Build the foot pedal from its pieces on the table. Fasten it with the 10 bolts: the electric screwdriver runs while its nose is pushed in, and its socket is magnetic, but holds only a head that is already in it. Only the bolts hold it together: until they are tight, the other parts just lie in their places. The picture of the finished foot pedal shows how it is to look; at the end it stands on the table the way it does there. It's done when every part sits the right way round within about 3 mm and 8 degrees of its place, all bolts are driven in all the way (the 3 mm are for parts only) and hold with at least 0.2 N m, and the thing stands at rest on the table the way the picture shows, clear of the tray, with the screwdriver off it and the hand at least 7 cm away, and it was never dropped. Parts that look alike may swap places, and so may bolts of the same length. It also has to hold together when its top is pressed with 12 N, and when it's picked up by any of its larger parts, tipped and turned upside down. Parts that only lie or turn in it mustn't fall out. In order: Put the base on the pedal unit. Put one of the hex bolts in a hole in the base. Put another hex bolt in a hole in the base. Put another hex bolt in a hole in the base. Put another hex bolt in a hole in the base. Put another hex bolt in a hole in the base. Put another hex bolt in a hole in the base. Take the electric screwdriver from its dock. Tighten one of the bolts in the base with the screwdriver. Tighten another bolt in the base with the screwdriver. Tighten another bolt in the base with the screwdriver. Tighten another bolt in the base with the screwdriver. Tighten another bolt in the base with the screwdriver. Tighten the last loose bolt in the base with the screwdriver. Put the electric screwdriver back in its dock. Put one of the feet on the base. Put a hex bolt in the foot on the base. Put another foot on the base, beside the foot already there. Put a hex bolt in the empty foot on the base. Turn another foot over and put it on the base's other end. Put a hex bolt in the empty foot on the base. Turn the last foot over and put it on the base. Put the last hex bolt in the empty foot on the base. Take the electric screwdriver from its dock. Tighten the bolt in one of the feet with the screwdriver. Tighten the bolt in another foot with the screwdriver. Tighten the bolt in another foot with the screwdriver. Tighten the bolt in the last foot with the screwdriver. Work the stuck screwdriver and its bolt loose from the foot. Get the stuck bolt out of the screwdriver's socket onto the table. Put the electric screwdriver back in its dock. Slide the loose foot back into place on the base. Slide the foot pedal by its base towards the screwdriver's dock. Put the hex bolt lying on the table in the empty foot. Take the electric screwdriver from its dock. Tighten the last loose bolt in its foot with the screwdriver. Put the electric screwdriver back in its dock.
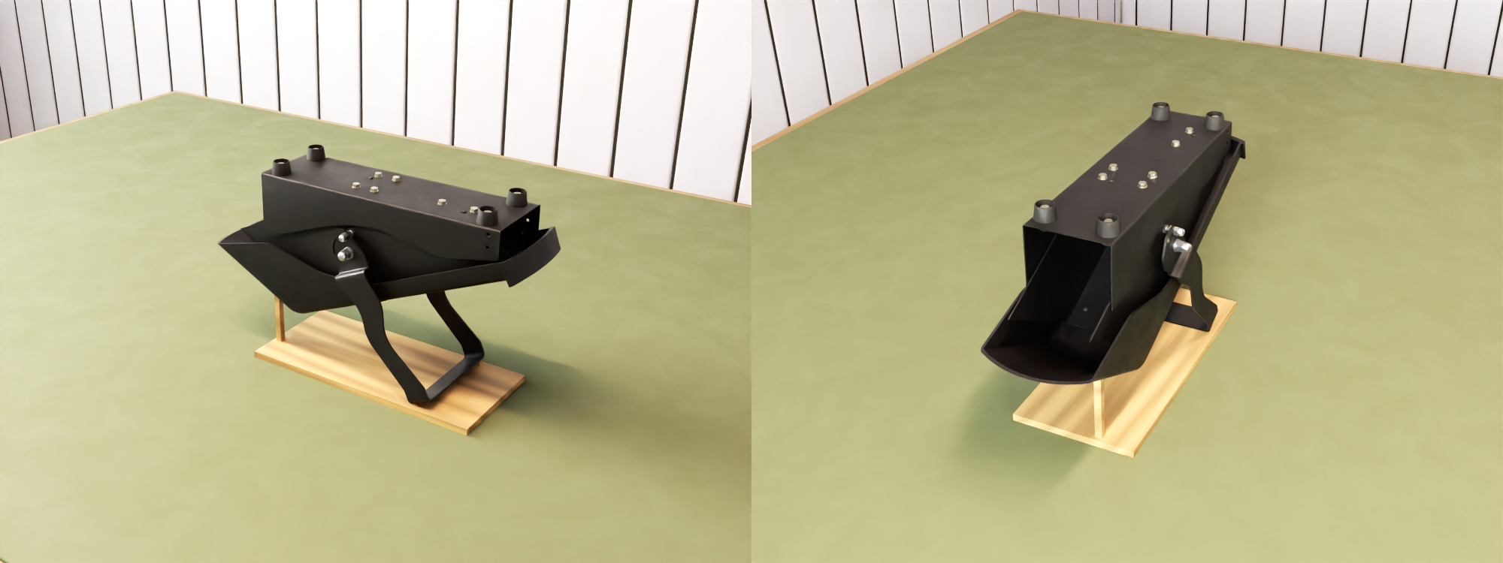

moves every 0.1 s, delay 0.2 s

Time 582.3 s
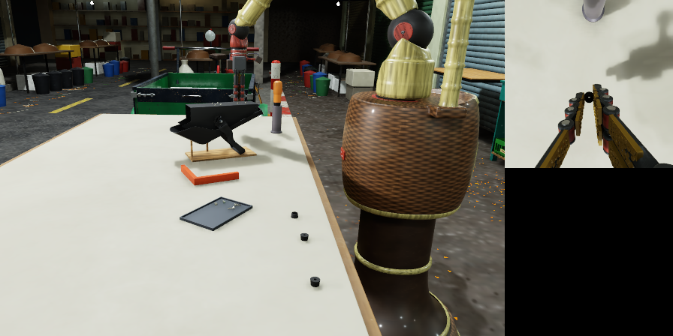C518 R487565672497600499513499401014e552430621

R483460456
R482468453
R479478449
R476487446500501500500
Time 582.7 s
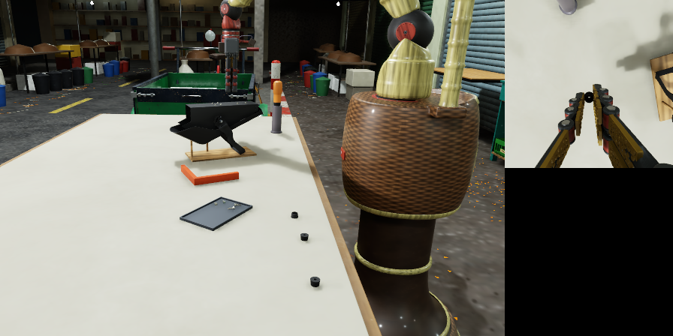C518 R480549655497600499512499401014e554420609

R476493443
R477496442
R477497441499501500500
R477497440
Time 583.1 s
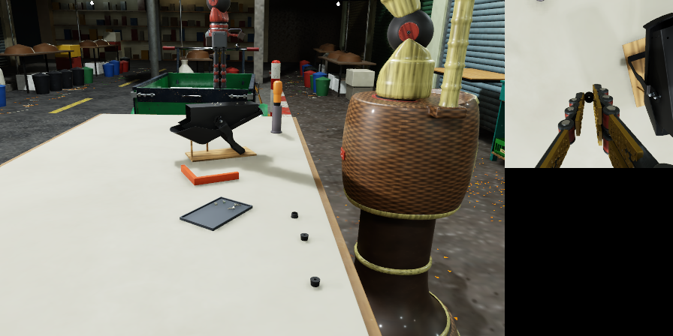C518 R470545634498600499511500401013e552417598

R476497439
R476498440
R477499442499501501500
R479501448
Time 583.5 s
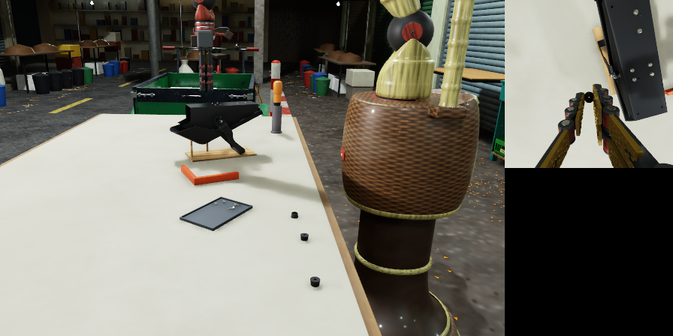C518 R460544610498600499510499400013e547418588

R484504458
R489507470
R494508484
R498507493
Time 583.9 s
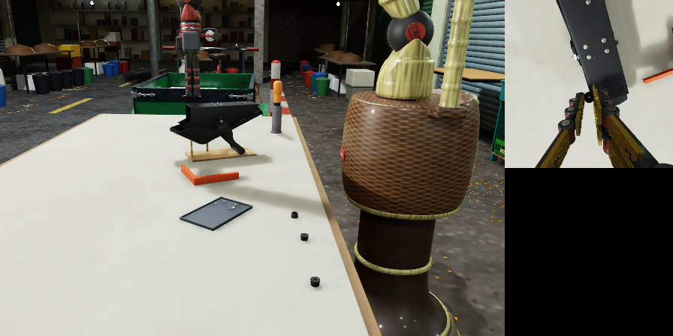C518 R452546590498600499509499400013e542420579

hold
hold
R501498501
R501499501
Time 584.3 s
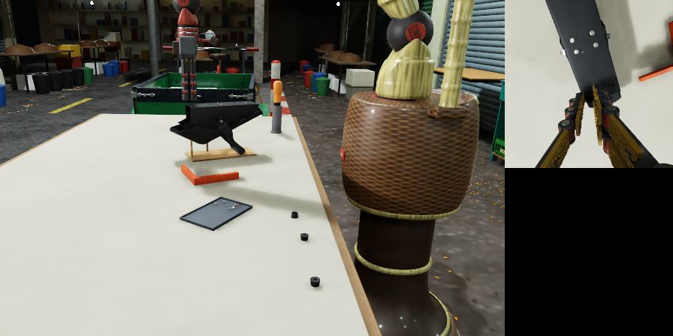C518 R451549587497600499509499400013e540422577

hold
hold
hold
hold
hold
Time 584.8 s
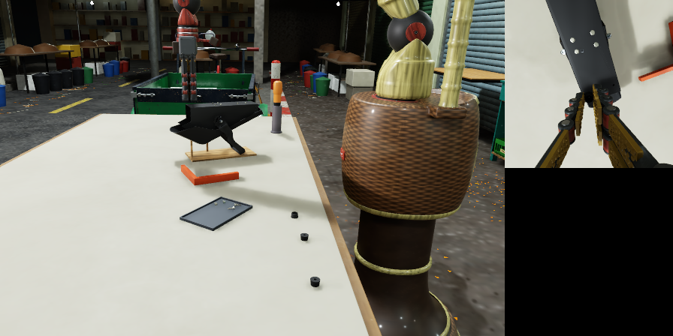C518 R451549587497600499509499400013e540422577

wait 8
R501499502
R501501503
R501503504
R501504502
R501503501
R501502500
